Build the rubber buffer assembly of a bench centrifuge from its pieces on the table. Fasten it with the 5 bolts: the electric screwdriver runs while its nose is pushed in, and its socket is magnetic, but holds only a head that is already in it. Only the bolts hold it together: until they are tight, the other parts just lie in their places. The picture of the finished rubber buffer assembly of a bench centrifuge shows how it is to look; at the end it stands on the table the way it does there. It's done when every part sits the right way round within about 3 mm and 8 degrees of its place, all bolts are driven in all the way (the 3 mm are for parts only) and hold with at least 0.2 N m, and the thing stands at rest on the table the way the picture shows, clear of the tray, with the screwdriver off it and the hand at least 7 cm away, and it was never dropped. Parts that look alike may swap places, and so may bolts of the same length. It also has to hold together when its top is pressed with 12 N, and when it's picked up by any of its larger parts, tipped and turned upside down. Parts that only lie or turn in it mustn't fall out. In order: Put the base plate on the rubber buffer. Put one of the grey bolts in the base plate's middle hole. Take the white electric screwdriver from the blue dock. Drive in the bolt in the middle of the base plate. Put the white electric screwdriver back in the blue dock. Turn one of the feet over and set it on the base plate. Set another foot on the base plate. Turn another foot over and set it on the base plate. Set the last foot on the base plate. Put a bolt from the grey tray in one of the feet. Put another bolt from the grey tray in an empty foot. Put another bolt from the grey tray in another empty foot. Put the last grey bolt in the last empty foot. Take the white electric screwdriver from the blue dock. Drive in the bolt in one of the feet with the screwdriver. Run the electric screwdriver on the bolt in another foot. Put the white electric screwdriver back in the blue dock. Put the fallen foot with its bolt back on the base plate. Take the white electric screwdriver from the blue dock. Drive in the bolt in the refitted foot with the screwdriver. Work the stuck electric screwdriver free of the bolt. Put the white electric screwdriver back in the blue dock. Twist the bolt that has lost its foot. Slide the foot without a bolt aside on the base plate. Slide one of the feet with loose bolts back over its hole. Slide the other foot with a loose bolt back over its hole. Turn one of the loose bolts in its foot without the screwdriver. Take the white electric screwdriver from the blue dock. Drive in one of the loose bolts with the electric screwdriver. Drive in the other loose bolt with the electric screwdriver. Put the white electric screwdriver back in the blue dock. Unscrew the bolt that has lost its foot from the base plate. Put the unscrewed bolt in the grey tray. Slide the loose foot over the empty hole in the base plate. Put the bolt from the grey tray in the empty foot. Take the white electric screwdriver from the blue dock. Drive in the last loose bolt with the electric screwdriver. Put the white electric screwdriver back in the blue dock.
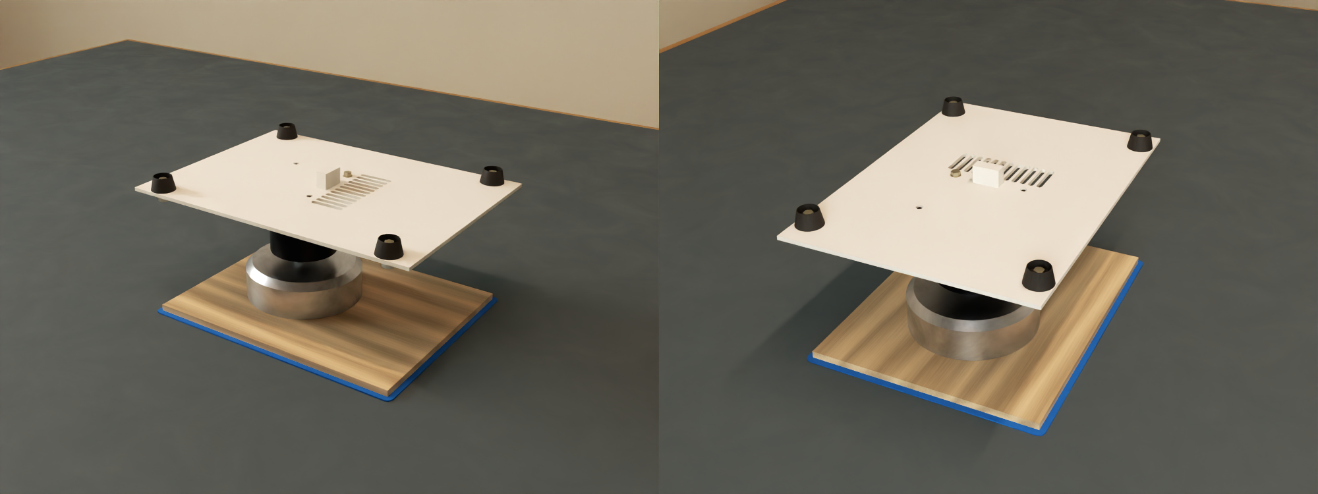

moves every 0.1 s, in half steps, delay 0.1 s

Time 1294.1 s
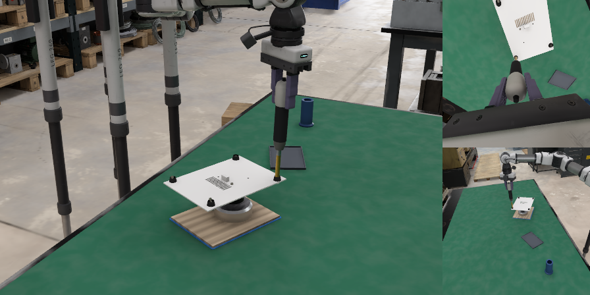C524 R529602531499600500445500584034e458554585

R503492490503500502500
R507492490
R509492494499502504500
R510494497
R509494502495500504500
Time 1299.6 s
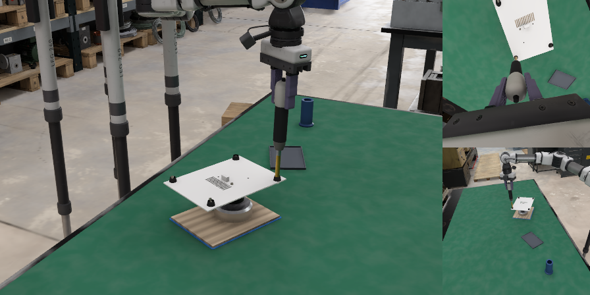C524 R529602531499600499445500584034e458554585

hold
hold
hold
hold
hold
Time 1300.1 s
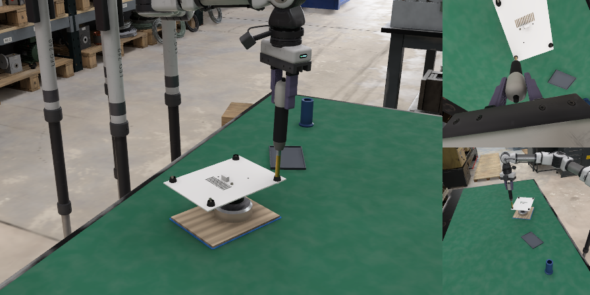C524 R529602531499600499445500584034e458554585

hold
hold
hold
hold
hold
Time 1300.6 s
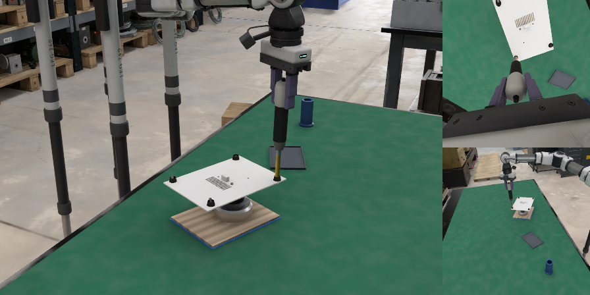C524 R529602531499600500445500584034e458554585

hold
hold
hold
hold
hold
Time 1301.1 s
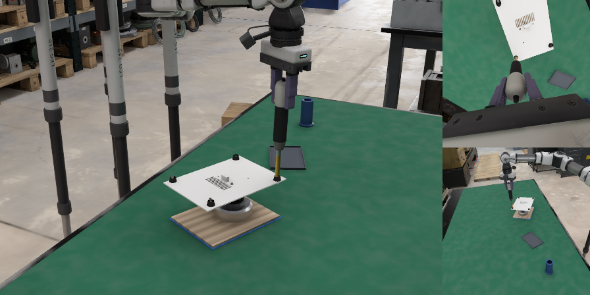C524 R529602531499600499445500584034e458554585

hold
hold
hold
hold
hold
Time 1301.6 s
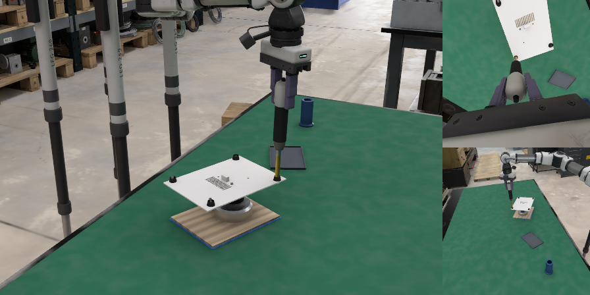C524 R529602531499600499445500584034e458554585

hold
hold
hold
hold
hold
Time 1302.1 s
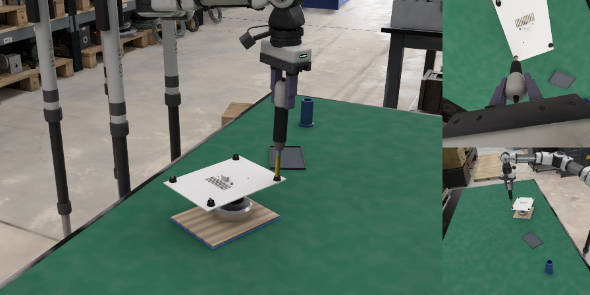C524 R529602531499600500445500584034e458554585

hold
hold
hold
hold
hold
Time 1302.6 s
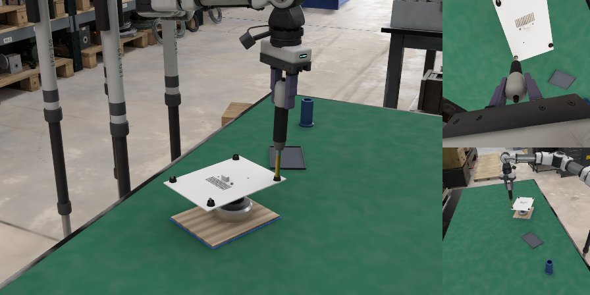C524 R529602531499600499445500584034e458554585

hold
hold
hold
hold
hold
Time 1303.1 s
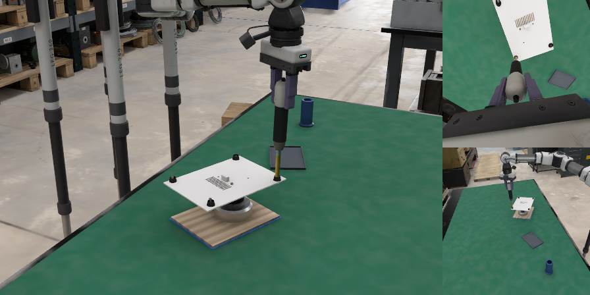C524 R529602531499600499445500584034e458554585

hold
hold
hold
hold
hold
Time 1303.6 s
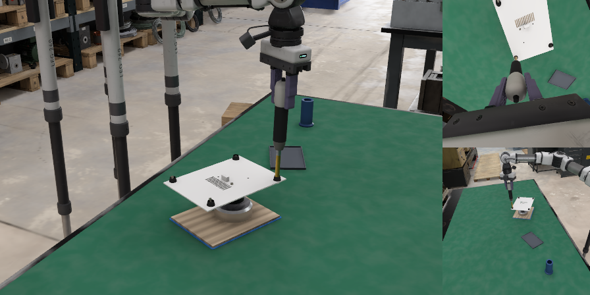C524 R529602531499600499445500584034e458554585

hold
hold
hold
hold
hold
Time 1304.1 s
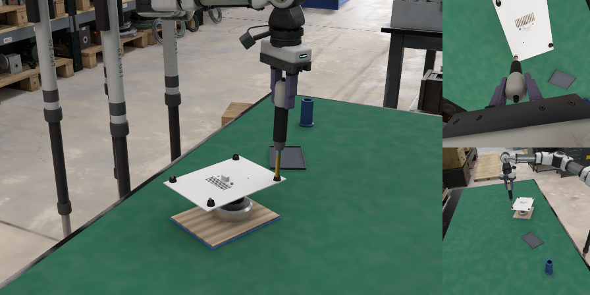C524 R529602531499600500445500584034e458554585

hold
hold
hold
hold
hold
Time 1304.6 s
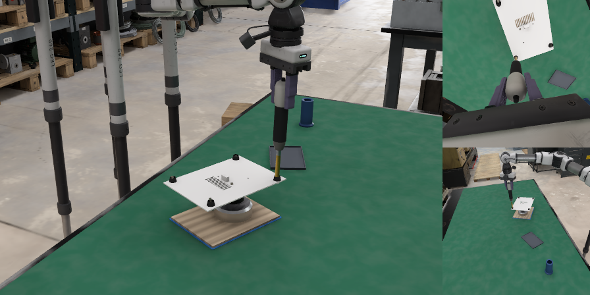C524 R529602531499600499445500584034e458554585

hold
hold
hold
hold
hold
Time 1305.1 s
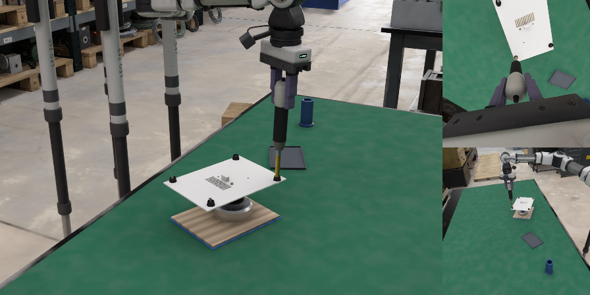C524 R529602531499600500445500584034e458554585

hold
hold
hold
hold
hold
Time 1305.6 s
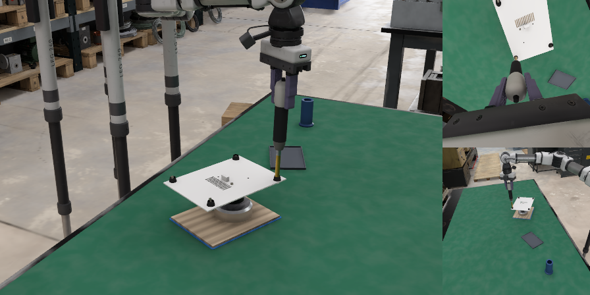C524 R529602531499600500445500584034e458554585

hold
hold
hold
hold
hold
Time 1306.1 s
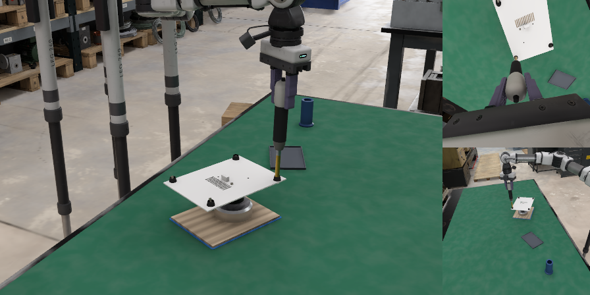C524 R529602531499600500445500584034e458554585

hold
hold
R498492499
R503494500
R504496501
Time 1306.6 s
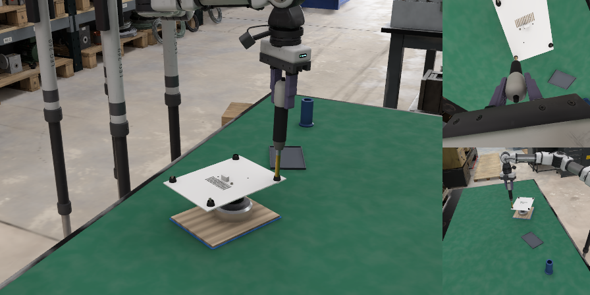C524 R529602531499600499446500584034e458554585

R504498501
R503498500
hold
hold
hold
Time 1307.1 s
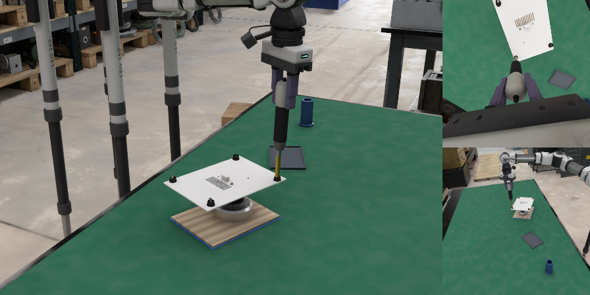C524 R529602531498600499446500584034e459554585

hold
hold
hold
hold
hold
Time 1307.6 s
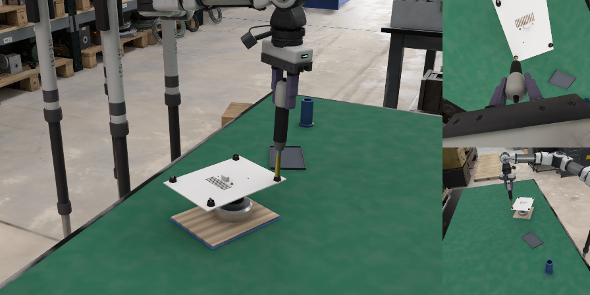C524 R529602531498600499446500584034e459554585

R500500500498500499515
hold
hold
hold
hold
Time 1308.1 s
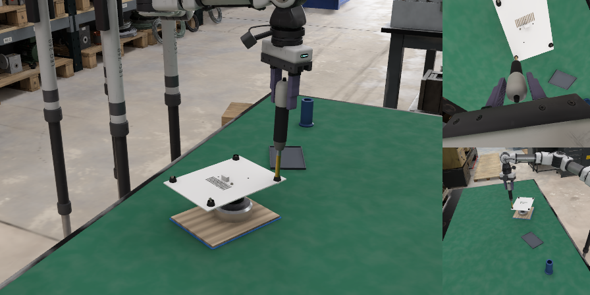C524 R529602531499600499446500584049e458554585

hold
hold
hold
hold
hold
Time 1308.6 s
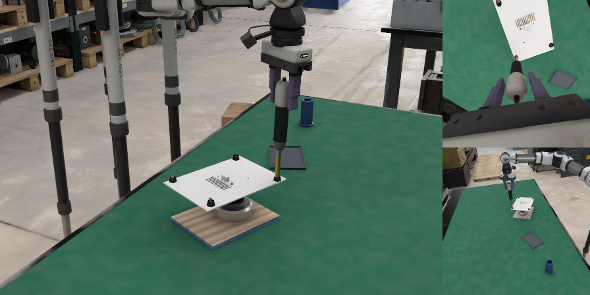C524 R529602531499600498446501584049e458554585

hold
hold
hold
hold
hold
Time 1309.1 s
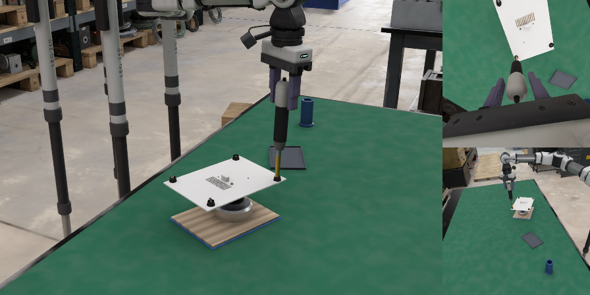C524 R529602531499600499446500584049e458554585

hold
hold
hold
hold
hold
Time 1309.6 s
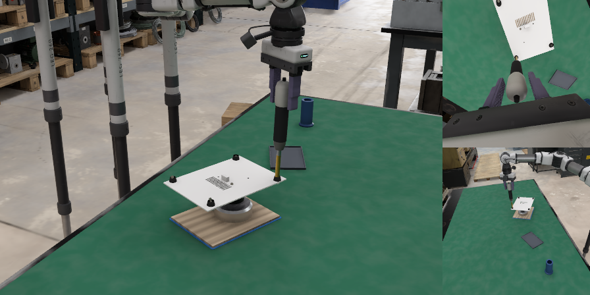C524 R529602531499600499446500584049e458554585

hold
hold
hold
R500500500500492500500
R500500500500476503500
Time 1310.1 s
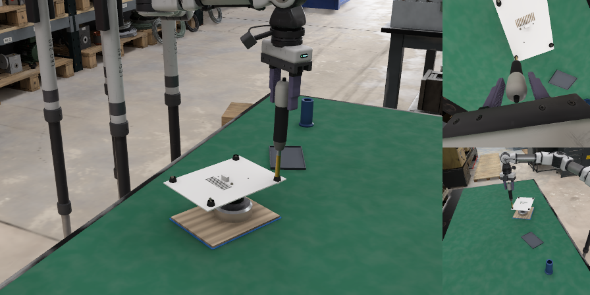C524 R529602531499600498444500583049e458554585

R497500500499456504500
R500500500499434504500
R498500499502420504500
R500500500503414502500
R499502502503414502500
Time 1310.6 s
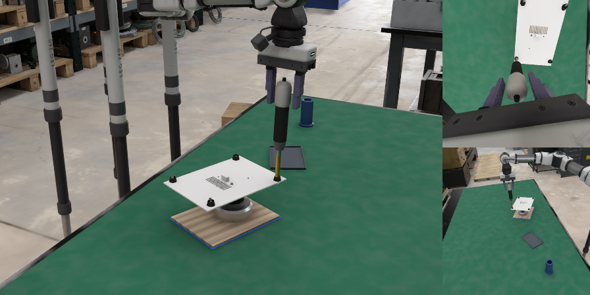C524 R529602531497600498409498541049e459554585

R499502502503414502500
R498500499503414502500
R500500497504414501500
R501500498504414501500
R500500500502414501500
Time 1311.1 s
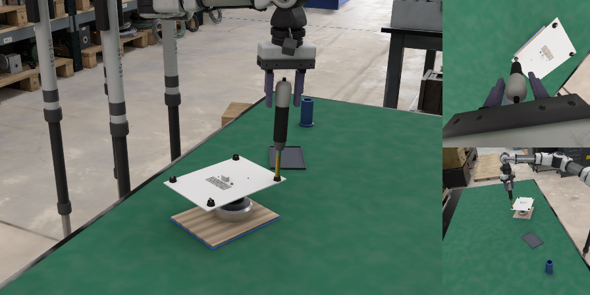C524 R529602531497600499405497468049e459555585

R500500500502426501500
R498500499502458501500
hold
R500500500500498500500
hold
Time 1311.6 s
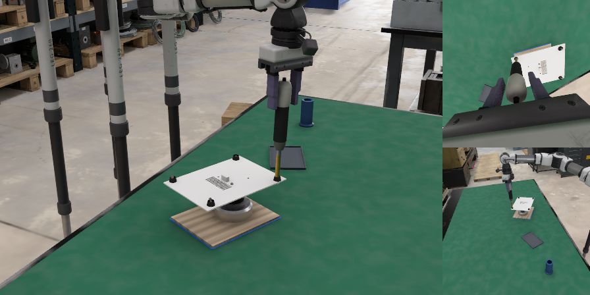C524 R529602531497600498421496438049e459555585

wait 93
R500500500500500500460
R500500500500500500460
R500500500500500500460
hold
hold
R500500500500500500460
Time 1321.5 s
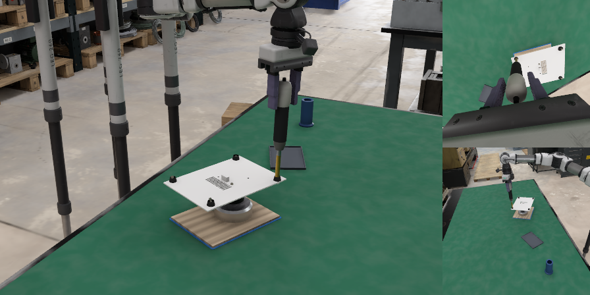C524 R529602531497600498421496438034e459555585

hold
hold
hold
hold
hold
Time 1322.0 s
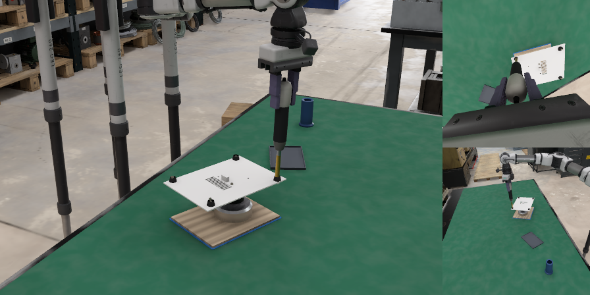C524 R529602531497600498421496438034e459555585

hold
hold
hold
hold
hold
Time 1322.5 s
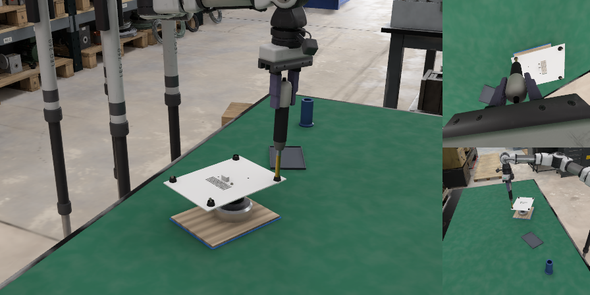C524 R529602531497600498421496438034e459555585

hold
hold
hold
hold
hold
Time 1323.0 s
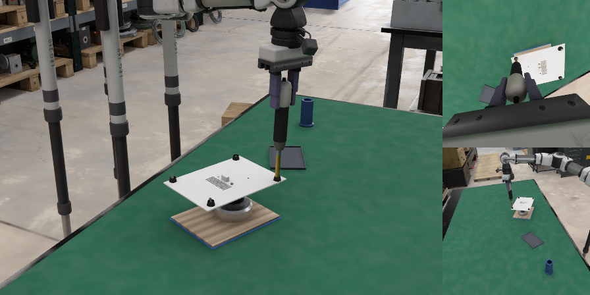C524 R529602531497600498421496438034e459555585

hold
hold
hold
hold
hold
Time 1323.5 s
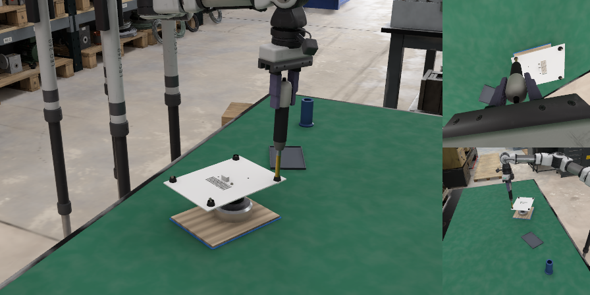C524 R529602531497600498421496438034e459555585

hold
hold
R501502498
R501508498
R498514496501500498500
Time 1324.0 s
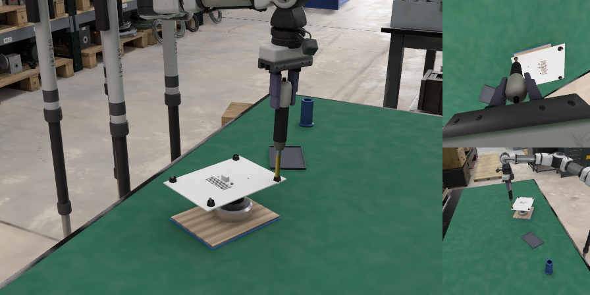C524 R529602531496600498421496438034e459555585

R495520494
R492520491501502496500
R489520492502502494500
R486524489504502495500
R484526488504500495500
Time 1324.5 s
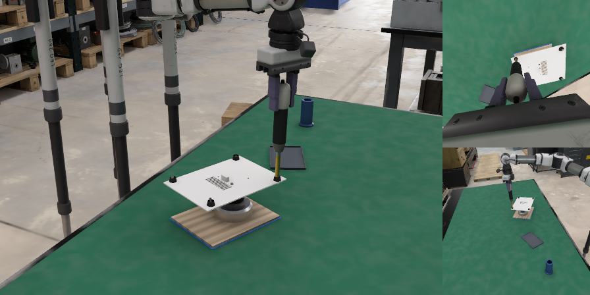C524 R528603530498600499422498438034e458556585

R482528487504502495500
R482530487504502495500
R481532486504502495500
R479534484504502495500
hold
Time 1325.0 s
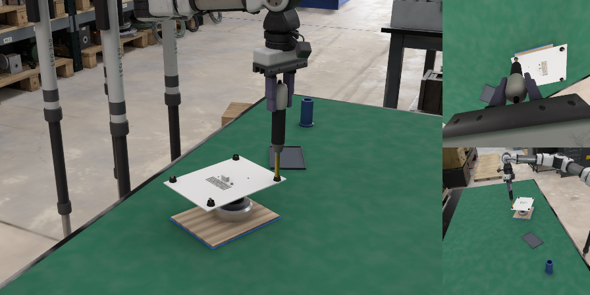C524 R527603530501600501422501438034e456557585

hold
hold
hold
hold
hold
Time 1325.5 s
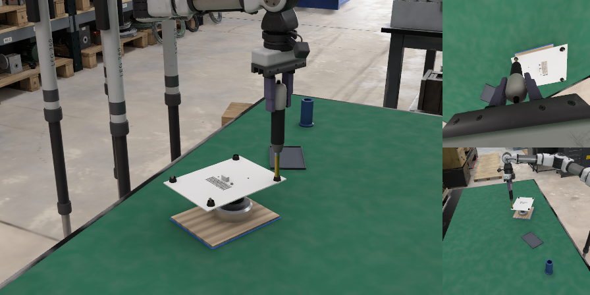C524 R526603529502600501422502438034e456557585

hold
hold
hold
hold
R481534486
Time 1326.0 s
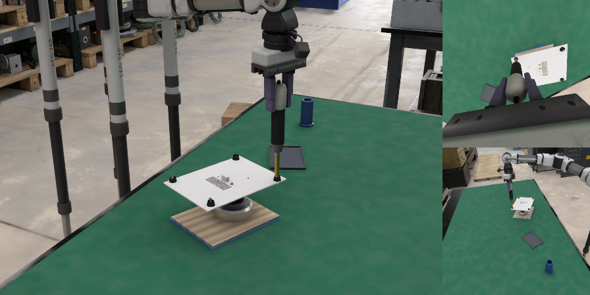C524 R526603529502600501422502438034e456557585

R478534483502502497500
R474534481504502495500
R473536479
R471538478504502495500
hold
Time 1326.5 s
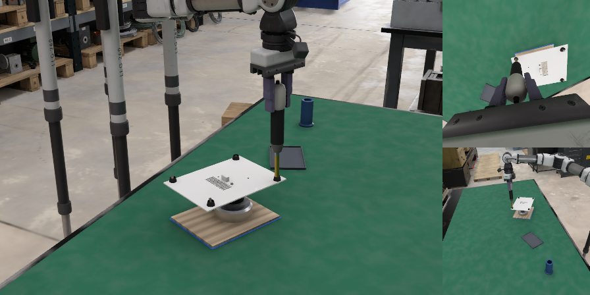C524 R526603529503600501422503437034e455557585

hold
hold
hold
hold
hold
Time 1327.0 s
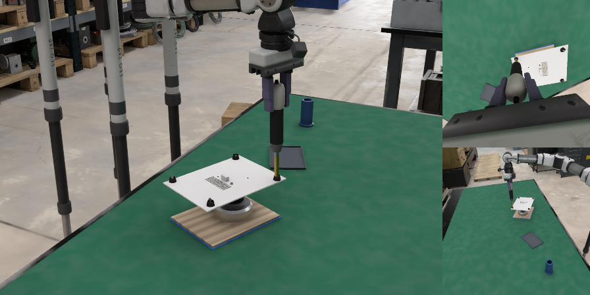C524 R526603529504600502422504437034e455557585

hold
hold
R476542482504504498500
hold
R474544481
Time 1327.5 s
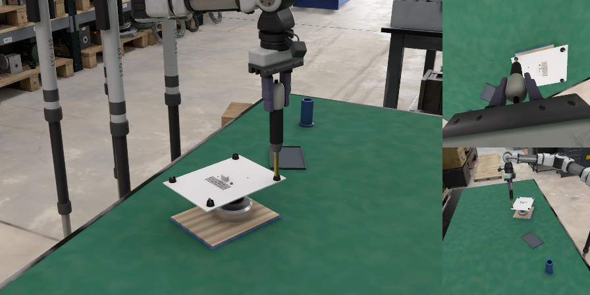C524 R525603529504600502422504437034e455557585

R471544478
R470546477505504496500
R468548476
R468548476505504496500
hold
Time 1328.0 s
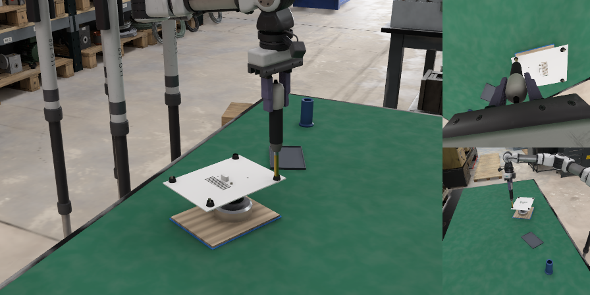C524 R525602529505600502422505437034e455558585

hold
hold
hold
hold
hold
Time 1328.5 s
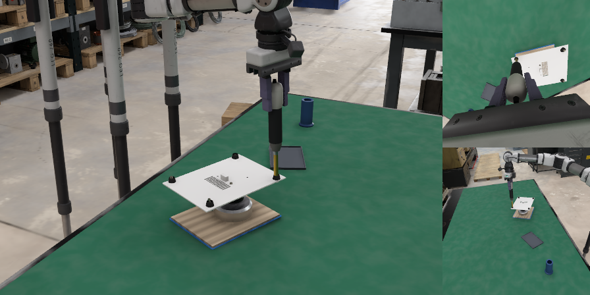C524 R525602528505600503422506437034e455558585

hold
hold
hold
hold
R476550482503502500500
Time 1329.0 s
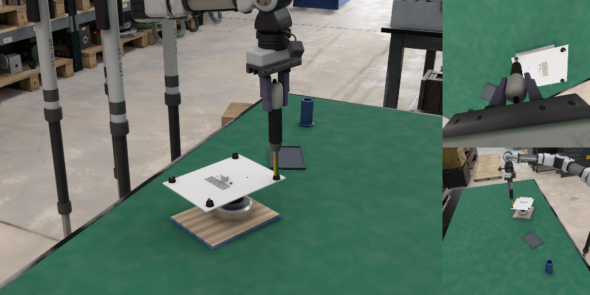C524 R525602528505600503422506437034e455558585

R484546488500502503500
R489542492499504504500
R492536491499504504500
R492530491499504504500
R494526491499502504500
